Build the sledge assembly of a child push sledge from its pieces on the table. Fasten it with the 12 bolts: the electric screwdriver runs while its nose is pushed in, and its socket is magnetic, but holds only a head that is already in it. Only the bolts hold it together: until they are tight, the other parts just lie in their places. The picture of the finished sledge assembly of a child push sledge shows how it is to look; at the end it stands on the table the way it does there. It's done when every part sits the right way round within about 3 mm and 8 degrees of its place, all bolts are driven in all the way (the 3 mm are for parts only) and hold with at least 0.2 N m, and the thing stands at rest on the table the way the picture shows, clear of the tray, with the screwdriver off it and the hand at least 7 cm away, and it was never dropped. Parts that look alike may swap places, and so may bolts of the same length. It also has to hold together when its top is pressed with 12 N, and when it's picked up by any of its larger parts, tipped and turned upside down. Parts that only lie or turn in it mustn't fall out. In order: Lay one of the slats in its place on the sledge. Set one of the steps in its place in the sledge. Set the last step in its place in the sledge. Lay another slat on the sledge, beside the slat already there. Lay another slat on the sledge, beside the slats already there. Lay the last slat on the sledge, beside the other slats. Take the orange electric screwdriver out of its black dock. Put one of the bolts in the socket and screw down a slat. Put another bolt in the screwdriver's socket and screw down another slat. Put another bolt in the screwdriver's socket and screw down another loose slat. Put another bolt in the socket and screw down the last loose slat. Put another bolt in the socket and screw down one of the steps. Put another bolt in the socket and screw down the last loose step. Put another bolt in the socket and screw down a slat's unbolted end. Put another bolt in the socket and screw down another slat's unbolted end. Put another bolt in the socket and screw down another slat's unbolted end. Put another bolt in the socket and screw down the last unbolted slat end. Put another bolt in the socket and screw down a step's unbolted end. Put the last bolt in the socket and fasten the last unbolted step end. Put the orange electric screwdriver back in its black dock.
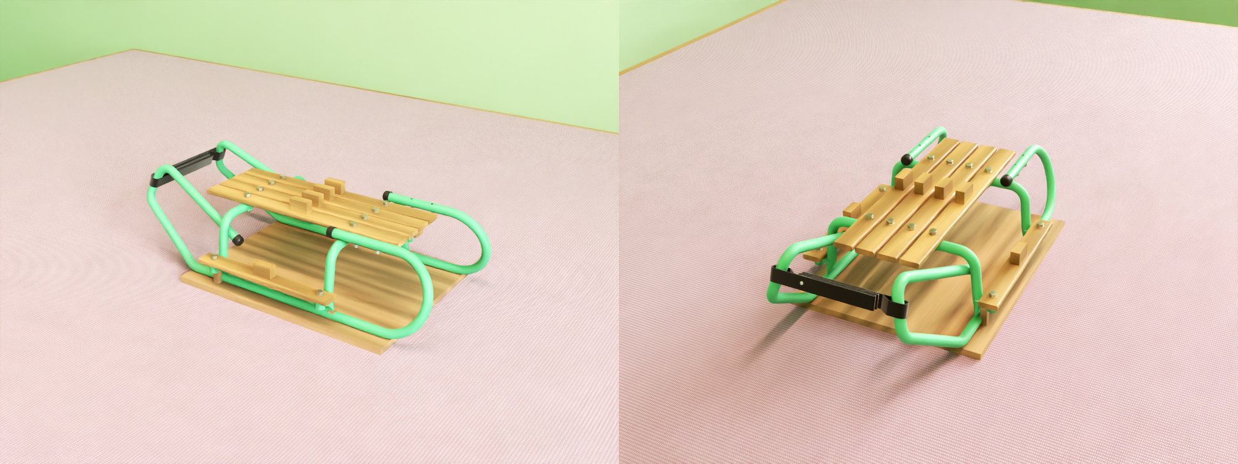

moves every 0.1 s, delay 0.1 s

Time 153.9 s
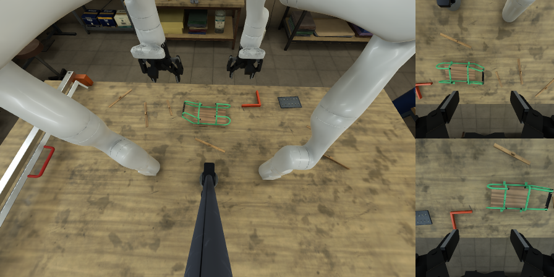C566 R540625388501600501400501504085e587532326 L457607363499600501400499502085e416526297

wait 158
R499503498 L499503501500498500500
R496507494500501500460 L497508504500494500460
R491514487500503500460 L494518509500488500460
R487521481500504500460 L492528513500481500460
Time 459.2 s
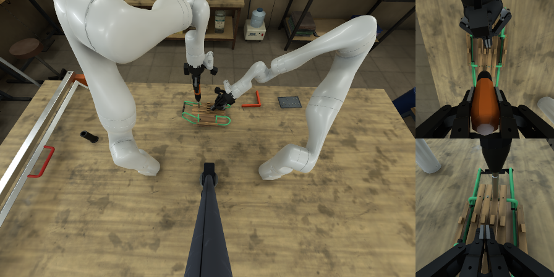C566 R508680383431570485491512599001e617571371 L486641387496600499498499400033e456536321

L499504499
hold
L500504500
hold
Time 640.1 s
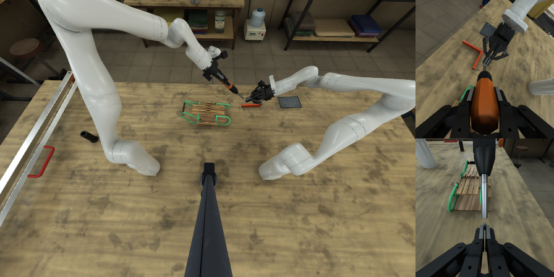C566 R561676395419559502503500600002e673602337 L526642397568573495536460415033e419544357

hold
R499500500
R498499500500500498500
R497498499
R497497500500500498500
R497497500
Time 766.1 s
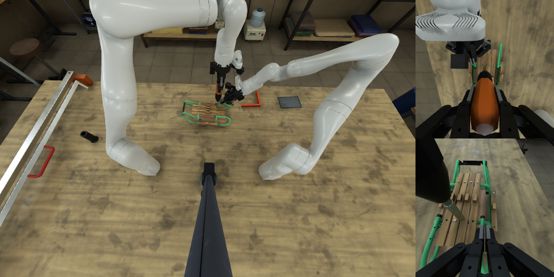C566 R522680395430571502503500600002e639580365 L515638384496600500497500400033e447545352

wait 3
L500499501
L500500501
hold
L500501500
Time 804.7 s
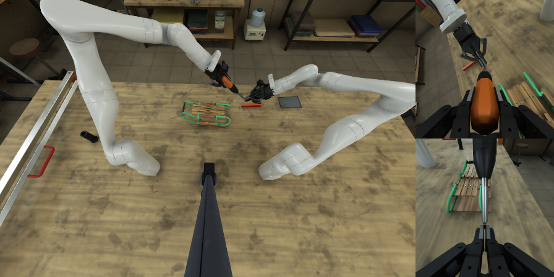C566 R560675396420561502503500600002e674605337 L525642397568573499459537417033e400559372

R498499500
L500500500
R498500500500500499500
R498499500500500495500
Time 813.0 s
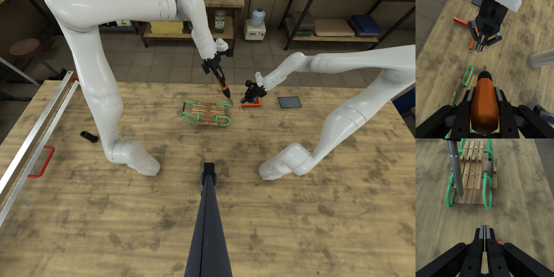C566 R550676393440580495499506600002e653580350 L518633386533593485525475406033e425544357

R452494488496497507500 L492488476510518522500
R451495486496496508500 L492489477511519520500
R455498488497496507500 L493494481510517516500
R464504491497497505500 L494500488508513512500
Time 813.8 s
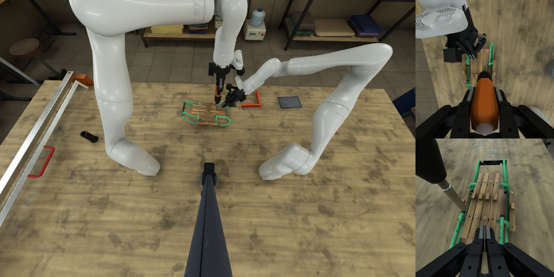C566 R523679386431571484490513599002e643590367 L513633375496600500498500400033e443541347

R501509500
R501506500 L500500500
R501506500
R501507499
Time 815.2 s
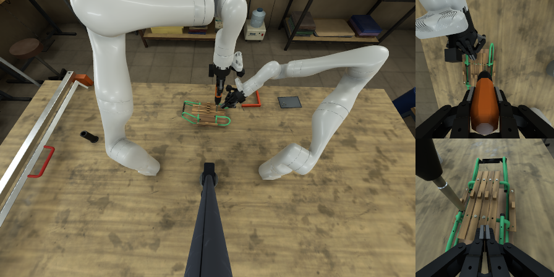C566 R523680387430570485491512599001e644591367 L513634375496600500498500400033e443541347

hold
hold
L500499500500500501500
hold
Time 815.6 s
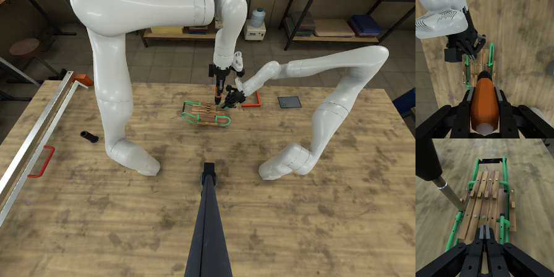C566 R523680387430570485491512599001e644591367 L513634375496600500498500400033e443542347

hold
hold
hold
hold
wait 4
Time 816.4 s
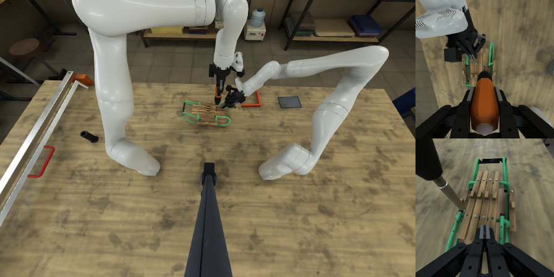C566 R523680387430570485491512599001e644591367 L513634375496600500498500400033e444542348

hold
hold
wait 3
L500500500
L500502500
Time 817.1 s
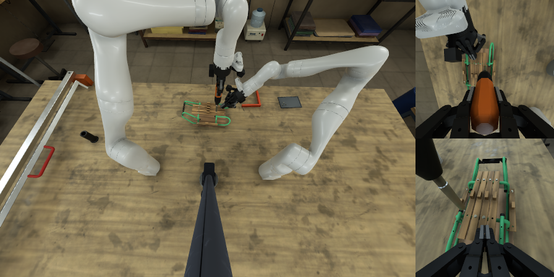C566 R523680387430570485491512599001e644591367 L513634375496600500498500400033e444542348

L500505500
L501506500500500499500
L501505500
L500503501
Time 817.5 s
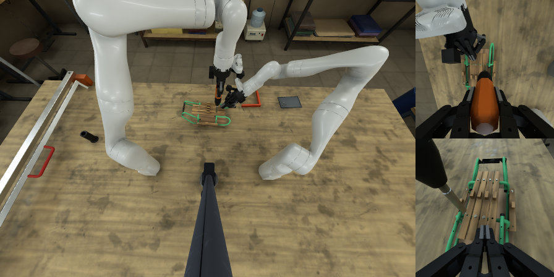C566 R523680387430570485491512599001e644591367 L514637375496600500498500400033e444542348

L500502501
hold
L500501500
hold
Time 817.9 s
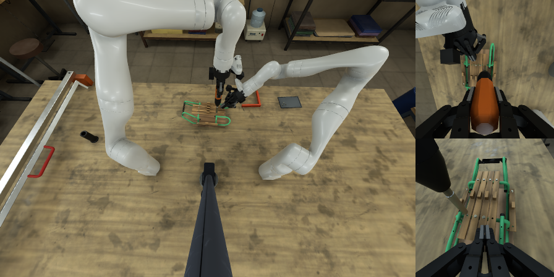C566 R523680387430570485491512599001e644591367 L514638375496600500498500400033e444542348

hold
L500499500
L500500500
hold
L500500500
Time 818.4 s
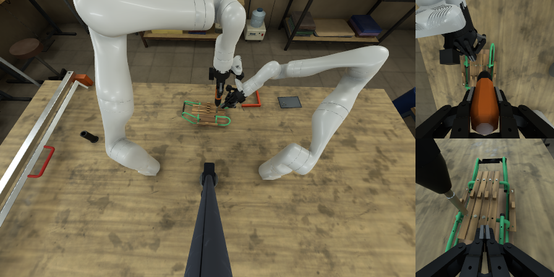C566 R523680387430570485491512599001e644591367 L514638375497600500498500400033e444542348

L500500500
hold
L500500500
hold
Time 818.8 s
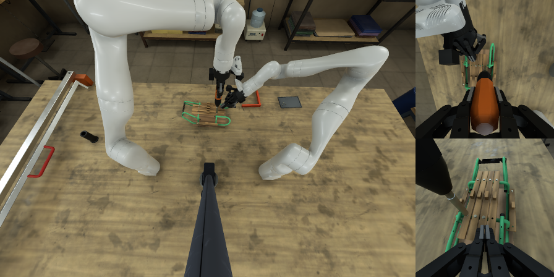C566 R523680387430570485491512599001e644591367 L514639375497600500498500400033e444542348

L500500500
hold
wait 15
L500500500
L500501500
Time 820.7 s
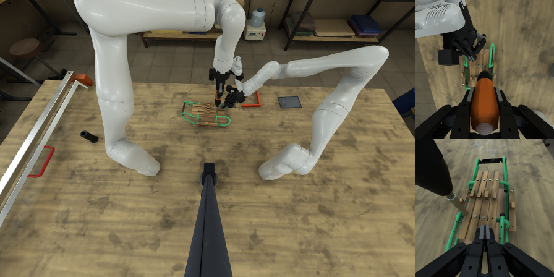C566 R523680387430570485491512599001e644591367 L514639375496600500498500400033e444542349

L500502500
L500502500
L500502500
L500502500
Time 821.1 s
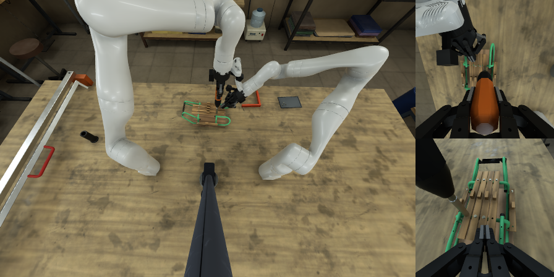C566 R523680387430570485491512599001e644591367 L514640375497600500498500400033e444542349

L500503500
L500504500
L500505500
hold
L500504500
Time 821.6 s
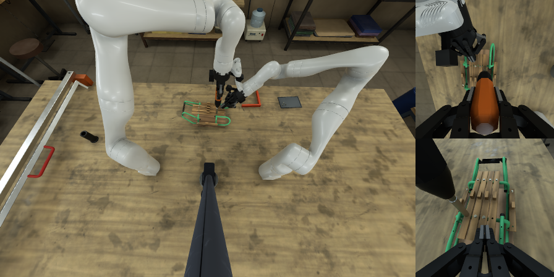C566 R523680387430570485491512599001e644591367 L514641375496600500498500400033e444543349

L500504500
hold
hold
L499504500
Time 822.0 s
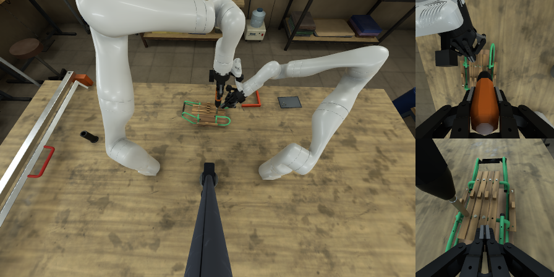C566 R523680387430570485491512599001e644591367 L514641375496600500498500400033e444543349

hold
L499504499
L500504500
hold
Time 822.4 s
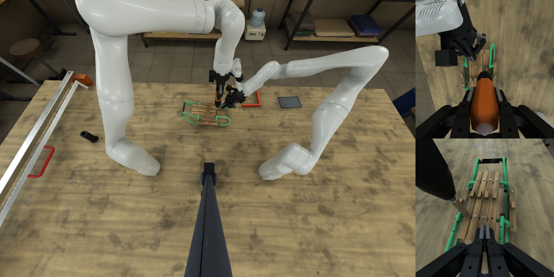C566 R523680387430570485491512599001e644591367 L514641375497600500498500400033e444543349

L500505500
hold
hold
hold
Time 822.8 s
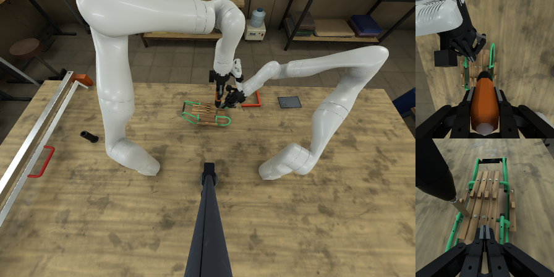C566 R523680387430570485491512599001e644591367 L514641375496600500498500400033e444543349

L500503500
hold
hold
hold
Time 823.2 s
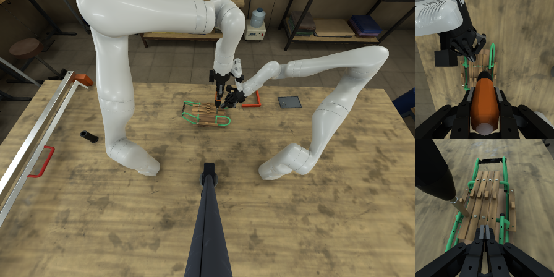C566 R523680387430570485491512599001e644591367 L514641375496600500498500400033e444543349

L500504500
hold
L499504500
L499504500
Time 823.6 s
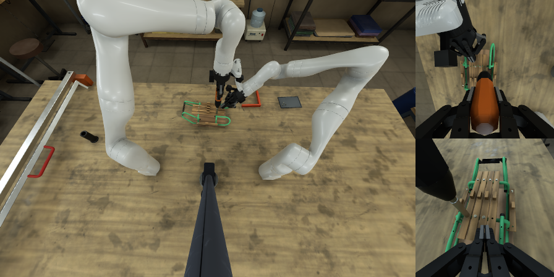C566 R523680387430570485491512599001e644591367 L514641375496600500498500400033e444543349

hold
hold
L500504500
hold
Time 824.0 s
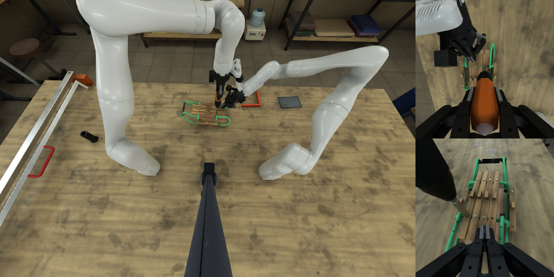C566 R523680387430570485491512599001e644591367 L514641375496600500498500400033e444543349

hold
hold
hold
hold
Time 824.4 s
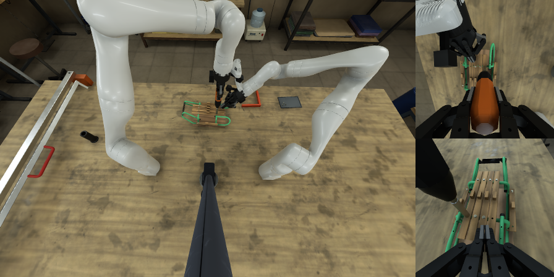C566 R523680387430570485491512599001e644591367 L514642375496600500498500400033e444543349

hold
L499504500
hold
hold
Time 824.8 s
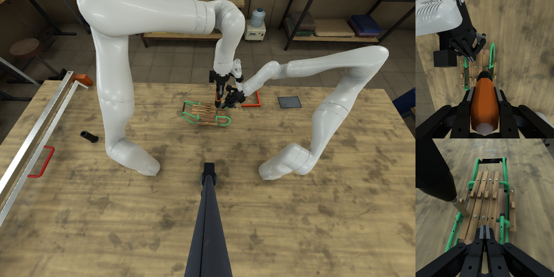C566 R523680387430570485491512599001e644591367 L514642375496600500498500400033e444543349

L499504500
hold
hold
hold
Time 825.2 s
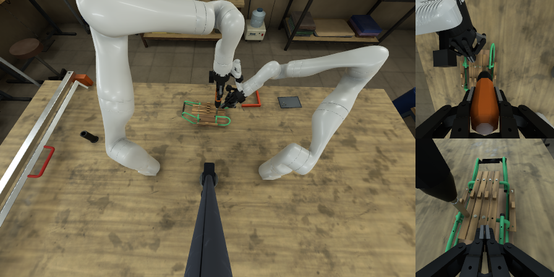C566 R523680387430570485491512599001e644591367 L514642375497600500499500400033e444543349

hold
L500504500
hold
hold
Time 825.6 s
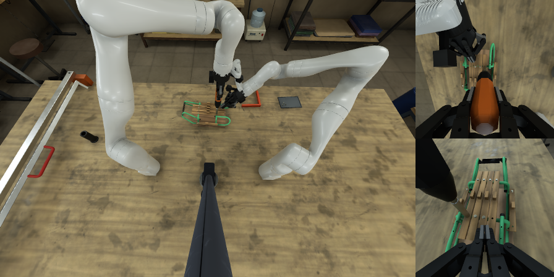C566 R523680387430570485491512599001e644591367 L514642375496600500498500400033e444543349

hold
hold
hold
hold
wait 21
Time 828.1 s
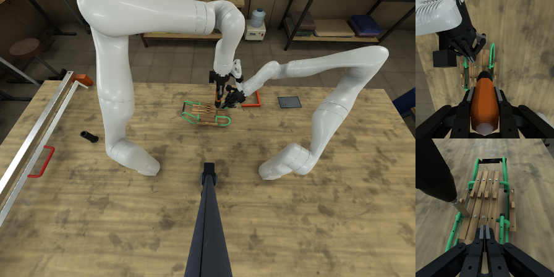C566 R523680387430570485491512599001e644591367 L514642375496600500498500400033e444543349

hold
hold
hold
hold
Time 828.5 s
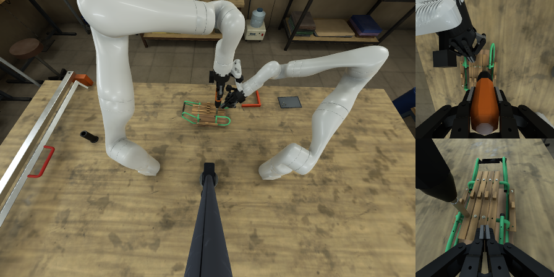C566 R523680387430570485491512599001e644591367 L514642375496600500498500400033e444543349

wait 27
L499503500
hold
L499501501
L499500501
L499498501
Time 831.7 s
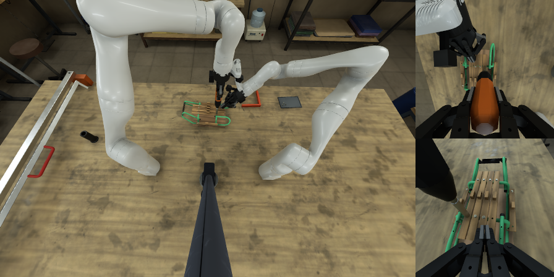C566 R523680387430570485491512599001e644591367 L514641375497600500498500400033e444543349

L499496500
R501506499 L499494500
R501505499 L499491500
R502501499 L499485500
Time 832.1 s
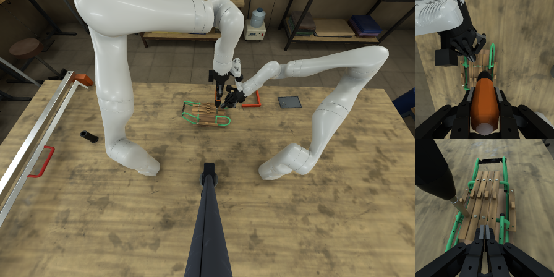C566 R523680387430570485491512599001e644591367 L513640375497600500498500400033e443542349

R502496499500500499510 L501481500500501500500
R506491501500498499500 L503473503502503498500
R511487502500496498500 L505467507504505495500
R523490505501492495500 L506466511506509491500
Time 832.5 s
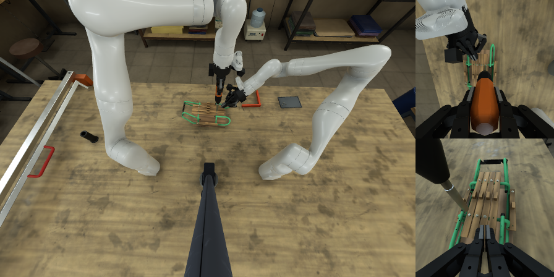C566 R526677387432571483488513599012e644589366 L514630377500600503494503400033e441540346

R532494506501488493500 L508470515507513487500
R540499509502486492500 L508479518508515483500
R542502508502484492500 L508487520508516481500e460492495
R544504509503484492500 L509494520506516481500
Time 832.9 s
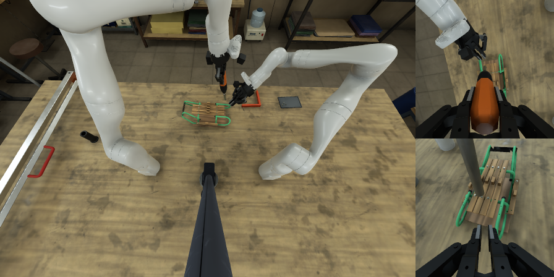C566 R544676390446579472469511594011e645588364 L518621385527596511473519406033e428536341

R545504509503484492500e499503503 L510498519504515480500e458507517
R547504510504484491500 L510501519503515479500
R549504510505482491500 L509510519502514480500
R552504510506480491500 L509518518500512481500
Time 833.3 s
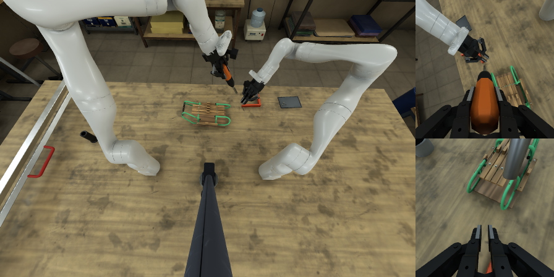C566 R561677394460586468451510587012e645588364 L522622392552585508462531413033e411540350

R554503510507480491500 L507530514499509485500
R555501510508480491500 L504538511499506488500
R555499511508480492500e504495493 L504538505498504492500
R555499512509479493500 L502532503499503495500
